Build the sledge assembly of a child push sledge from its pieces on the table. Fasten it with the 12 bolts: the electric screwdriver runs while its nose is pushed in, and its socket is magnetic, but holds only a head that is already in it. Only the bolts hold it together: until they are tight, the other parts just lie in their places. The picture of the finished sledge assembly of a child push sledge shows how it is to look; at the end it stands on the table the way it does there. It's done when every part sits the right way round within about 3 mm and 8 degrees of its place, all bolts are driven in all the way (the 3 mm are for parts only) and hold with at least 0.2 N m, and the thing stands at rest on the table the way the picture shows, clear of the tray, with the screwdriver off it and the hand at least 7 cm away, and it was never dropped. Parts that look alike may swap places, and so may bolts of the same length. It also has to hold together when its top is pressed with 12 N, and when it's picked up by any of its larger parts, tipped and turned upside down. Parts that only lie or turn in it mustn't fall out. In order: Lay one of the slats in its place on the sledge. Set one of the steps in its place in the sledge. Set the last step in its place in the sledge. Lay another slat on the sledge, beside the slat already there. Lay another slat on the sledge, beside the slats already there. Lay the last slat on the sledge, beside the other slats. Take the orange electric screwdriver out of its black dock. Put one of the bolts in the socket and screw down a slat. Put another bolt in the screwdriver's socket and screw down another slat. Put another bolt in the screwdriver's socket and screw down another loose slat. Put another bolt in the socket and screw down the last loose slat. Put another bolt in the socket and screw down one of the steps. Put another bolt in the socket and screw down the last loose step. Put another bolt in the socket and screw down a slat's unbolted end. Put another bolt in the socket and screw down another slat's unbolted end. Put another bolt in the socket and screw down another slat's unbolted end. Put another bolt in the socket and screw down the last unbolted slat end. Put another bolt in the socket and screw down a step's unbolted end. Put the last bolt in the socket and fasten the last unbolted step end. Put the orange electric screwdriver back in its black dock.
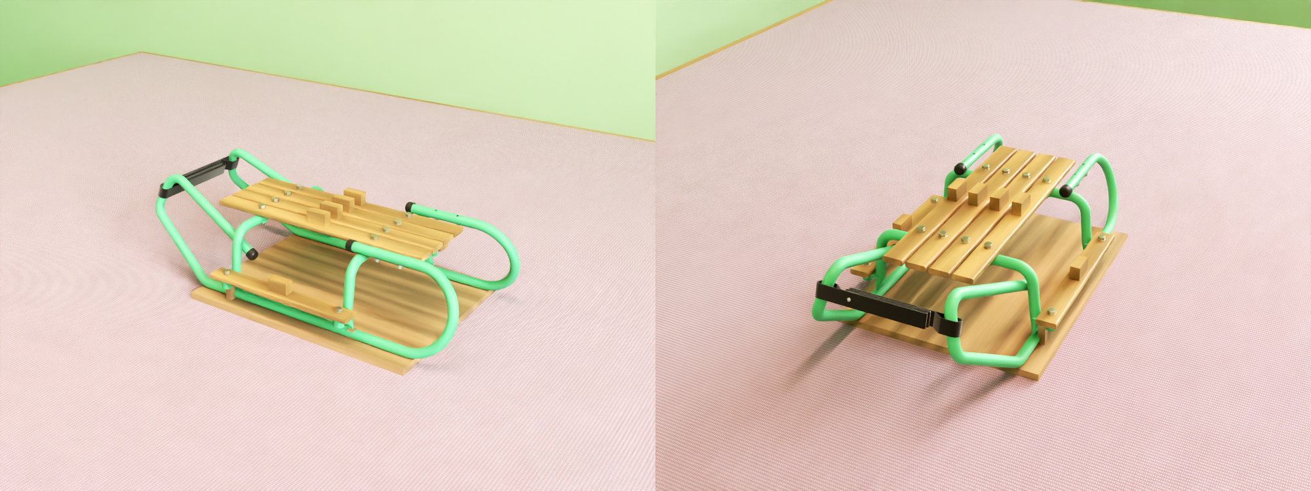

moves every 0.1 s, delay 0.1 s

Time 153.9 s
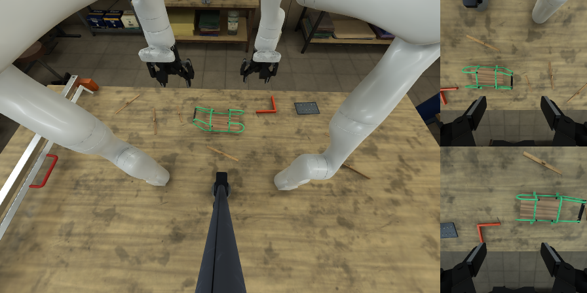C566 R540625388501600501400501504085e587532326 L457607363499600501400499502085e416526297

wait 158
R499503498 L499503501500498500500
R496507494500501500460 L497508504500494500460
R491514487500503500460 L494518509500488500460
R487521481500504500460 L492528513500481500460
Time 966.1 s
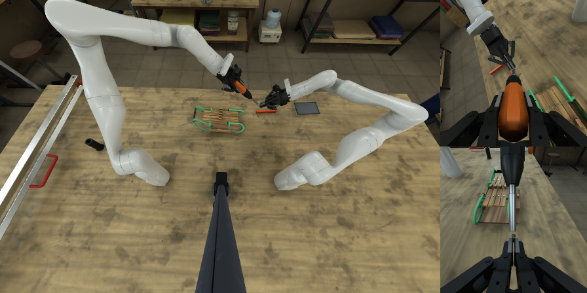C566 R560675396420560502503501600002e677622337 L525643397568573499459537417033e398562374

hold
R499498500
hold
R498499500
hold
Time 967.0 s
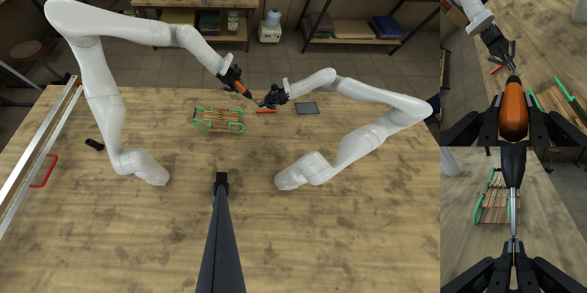C566 R559675396426567502503501600002e674612340 L524642397568573499459537417033e398562374

R500496500500500484500
R501496500500500485500
R501495499500500486500
R501497500500500491500 L500500500495496500500
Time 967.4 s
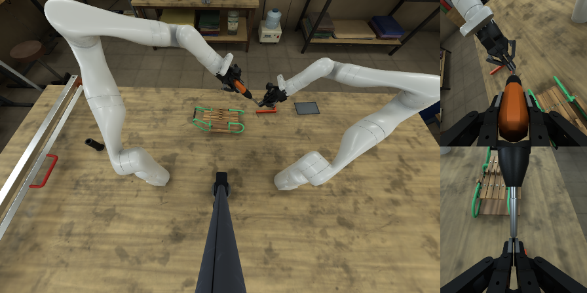C566 R560673396443582502503500600002e664591344 L525642397569573499459537417033e398562375

R500499500500500496500 L500501500490490501500
R500500501 L501501500487486501500
L501499499487486501500
L500499500486486501500
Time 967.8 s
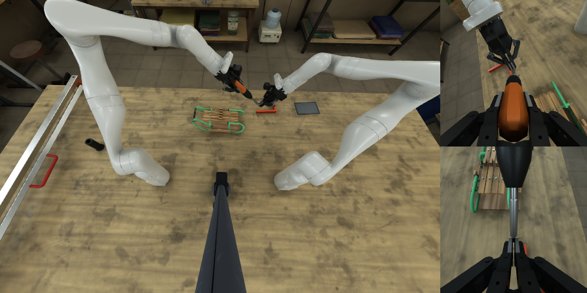C566 R560673396446584501503500600002e662587345 L525642397568573498472524407033e399560373

L500499500486486501500
L501500500486486501500
L500500500487487501500
L500499500487487501500
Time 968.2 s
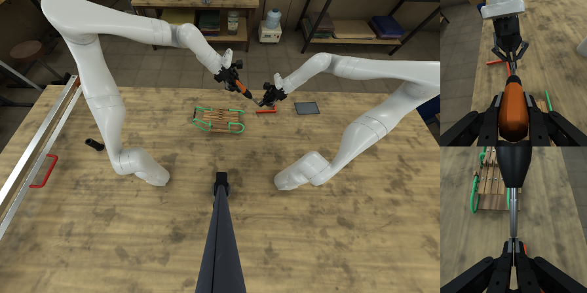C566 R560673396446584502503500600002e662587345 L525642397568573497494501400033e401558371

L500499499486486501500
L501499499486486501500
L501499500486487501500
L501499500486487501500
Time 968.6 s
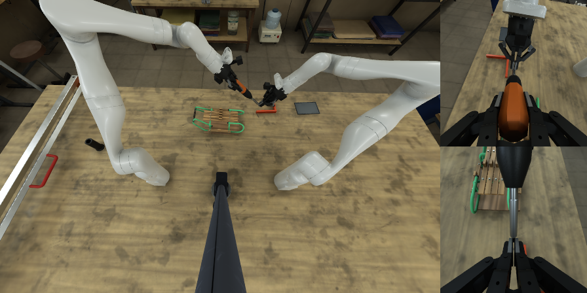C566 R560673396446584501503500600002e662588345 L526641397568573496514481403033e404555369

L500500500486486500500
L500500500486487500500
L500499500487488501500
R500499501 L501499500491491501500
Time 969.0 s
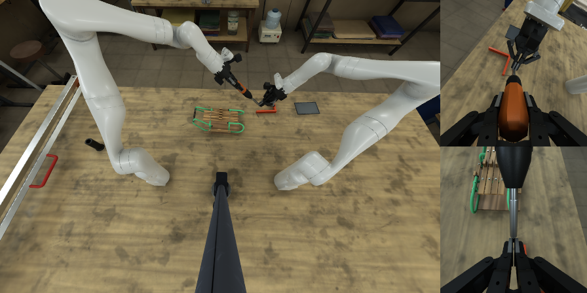C566 R559673396446584501503500600002e662587345 L526641397568573495533463413033e406553367

L500499500
hold
hold
hold
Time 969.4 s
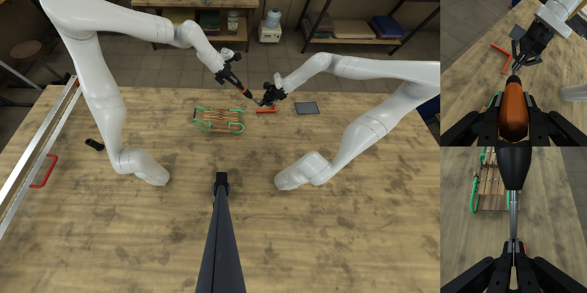C566 R559673396446584501503500600002e662588346 L526641397568573495536461416033e406552367

hold
hold
hold
hold
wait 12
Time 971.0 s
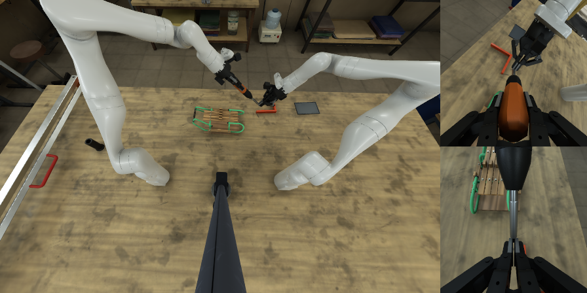C566 R560673396446584501503500600002e662588345 L526641397568573495536461416033e406553367

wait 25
R500501500500500500514
R500501500500500500504
hold
hold
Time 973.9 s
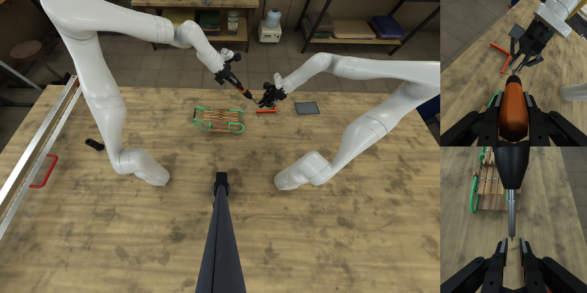C566 R560673396446584501503500600012e662588346 L526641397568573494536460416033e407553367

R500500499 L500499500
hold
L499498500
R501501500 L499496500
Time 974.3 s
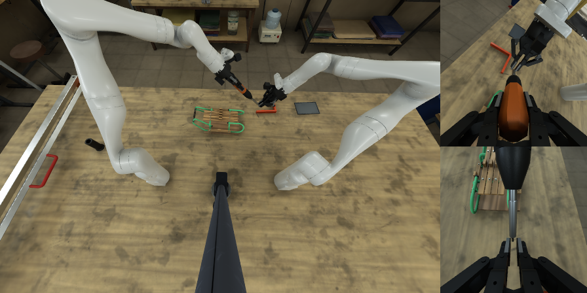C566 R560673396446584501503500600010e662588345 L526641397568573495536460416033e407553367

R503503499 L497495500
R505506499 L496490500500501501500
R506507499499500500496 L493486501499503504500
R501506497499499501500e505511501 L494483501500505508500
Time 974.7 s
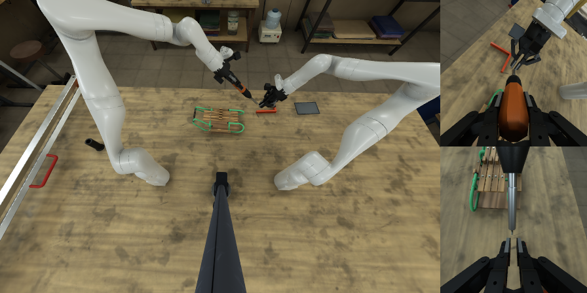C566 R561675395446584501503501600010e663589345 L524638397566575493536461415033e407551365

R494505495499499502500 L494485501500507511500
R487504491498499503500 L495486501501509513500
R480500489498499503500 L494490503502511515500
R474498487497498504500 L495493504503512516500
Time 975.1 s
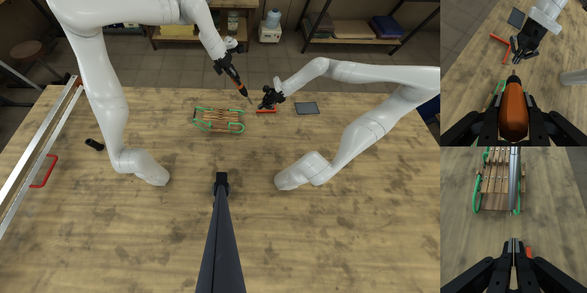C566 R557677392443582498502503600002e663593347 L521633398549586487531468410033e418549364

R469496486497497504500 L495496505504512518500e546503501
R464497484497497505500 L494497505506514519500e555501493
R459496482497497506500 L494497504508517520500e558501488
R457497481496497507500 L493496505510518520500
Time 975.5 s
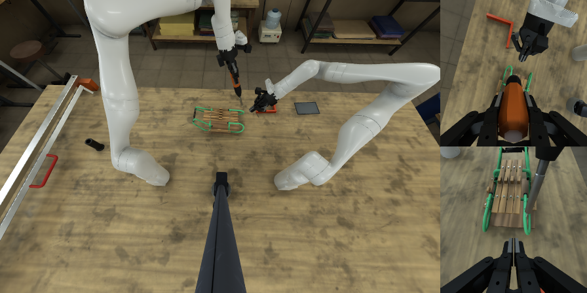C566 R541675386437577492497508600002e659594355 L518632400521597487518483403033e439551363

R457498481496497506500 L494498505511517518500
R462502482497497505500 L495503504510514514500
R470504488498497505500 L496509503507511510500
R482508493 L497515501504506506500
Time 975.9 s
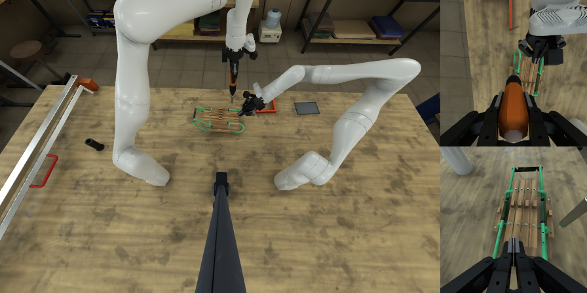C566 R525676379432572485491512599002e652598364 L516633402498600498500498400033e451552360

R489510496499499502500 L499519500
R496511498 L501519499501501500500
R500510500 L500517500
R501507500 L499512499
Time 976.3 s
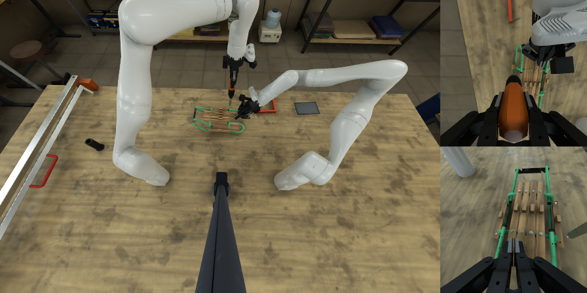C566 R523680378431570484490513599002e650601367 L515643401496600500498500400033e451553360

R501505499 L499507499
R501506499 L500503500
hold
L499499501
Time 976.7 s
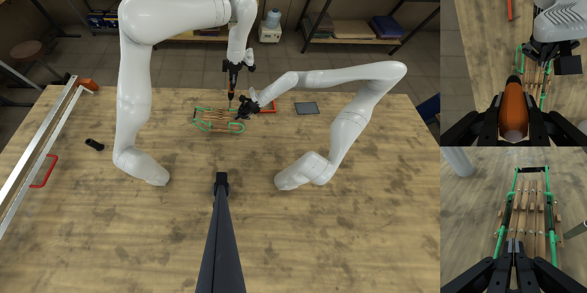C566 R523680378430570485490512599002e650602366 L515644401496600500498500400033e451553361

hold
hold
hold
hold
hold
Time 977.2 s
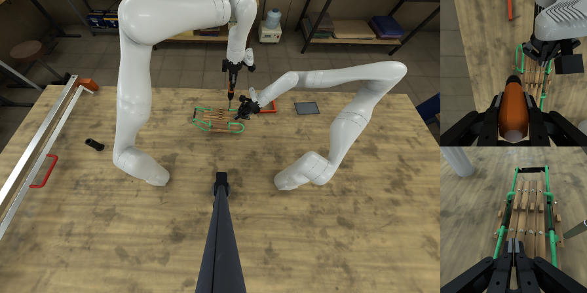C566 R523680378430570485490512599002e651602366 L515644402496600500498500400033e451553361

hold
hold
hold
hold
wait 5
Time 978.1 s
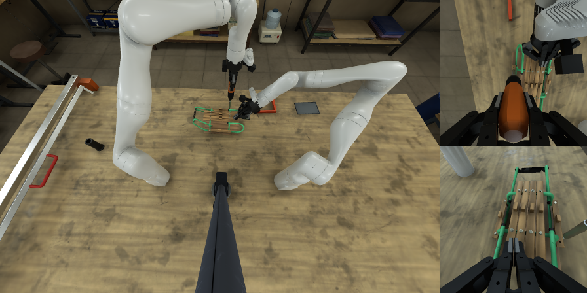C566 R523680378430570485490512599002e651602366 L515644402496600500498500400033e451553361

hold
hold
hold
hold
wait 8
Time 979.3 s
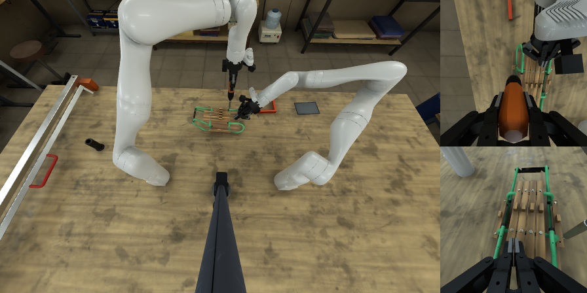C566 R523680378430570485490512599002e651602366 L515644401496600500498500400033e451553361

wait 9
L501500500
L501502500
L502505500
L502506500
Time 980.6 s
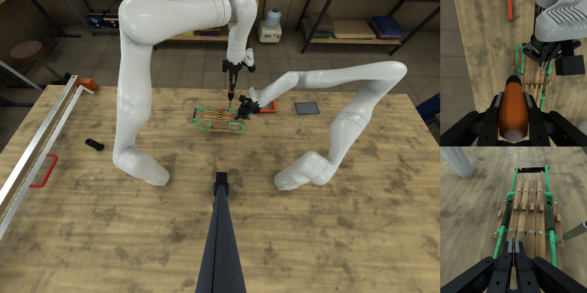C566 R523680378430570485490512599002e651602366 L515646402496600500498500400033e451554361

L502506500
L500504500
L500503500
L500501501
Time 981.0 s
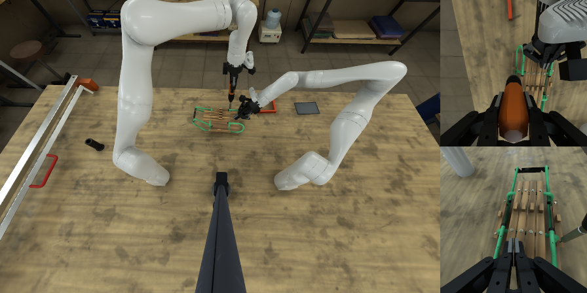C566 R523680378430570485490512599002e651602366 L516648402496600500498500400033e452554362

hold
L500500500
hold
hold
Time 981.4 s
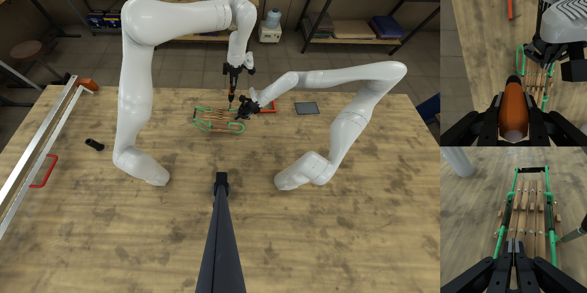C566 R523680378430570485490512599002e651602366 L516649402496600500498500400033e452554362

L501499500
hold
L501500500
hold
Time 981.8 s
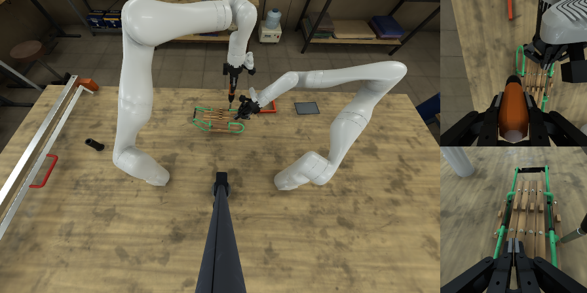C566 R523680378430570485490512599002e651602366 L516649402497600500498500400033e452555362

L500501500
L499501499
hold
L499502499
L500502500
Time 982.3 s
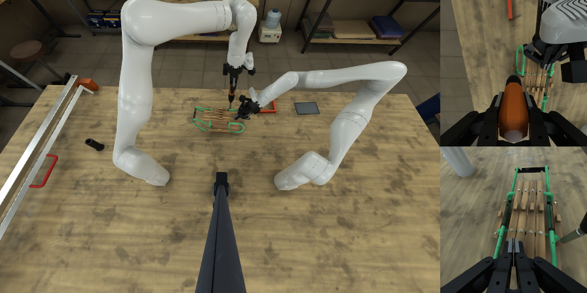C566 R523680378430570485490512599002e651602366 L516649401497600500498500400033e452554362

hold
hold
hold
hold
